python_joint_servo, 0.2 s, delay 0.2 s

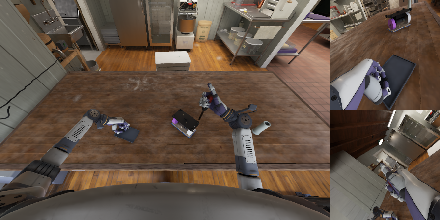R joints 0 16 9 108 112 -59 14, 477 -154 326, -10 98 19, 99 7 16, 0, tips 68 94 80, 21 40 74, 5 33 60, -12 30 57, -27 39 69. L joints 20 42 -27 73 89 -69 -49, 480 286 1, -30 -21 -93, -62 79 2, 3, tips 18 -34 106, 18 -60 108, 7 -43 75, -10 -40 66, -21 -39 59. Torso joints 753. Base. Head 0 52. Camera 125 0 697, 61 0 -79, 0 -100 0
right.servo_j([0.001, 0.278, 0.165, 1.887, 1.948, -1.033, 0.252])
right.gripper.move(0.000)
right.move_thumb(0.068, 0.094, 0.080)
right.move_index(0.021, 0.040, 0.074)
right.move_middle(0.005, 0.033, 0.060)
right.move_ring(-0.012, 0.030, 0.057)
right.move_little(-0.027, 0.039, 0.069)
left.servo_j([0.342, 0.727, -0.466, 1.272, 1.546, -1.207, -0.857])
left.gripper.move(0.003)
left.move_thumb(0.018, -0.034, 0.106)
left.move_index(0.018, -0.060, 0.108)
left.move_middle(0.007, -0.043, 0.075)
left.move_ring(-0.010, -0.040, 0.066)
left.move_little(-0.021, -0.039, 0.059)
torso.move(0.753)
base.move(0.000, 0.000, 0.000)
head.move(-0.001, 0.909)

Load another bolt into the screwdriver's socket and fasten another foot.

right.servo_j([0.002, 0.280, 0.163, 1.888, 1.944, -1.032, 0.254])
right.move_thumb(0.065, 0.096, 0.080)
right.move_index(0.021, 0.040, 0.071)
right.move_middle(0.005, 0.035, 0.057)
right.move_ring(-0.012, 0.031, 0.054)
right.move_little(-0.027, 0.040, 0.068)
left.servo_j([0.341, 0.721, -0.467, 1.258, 1.546, -1.204, -0.869])
left.move_little(-0.021, -0.039, 0.060)
head.move(-0.002, 0.908)
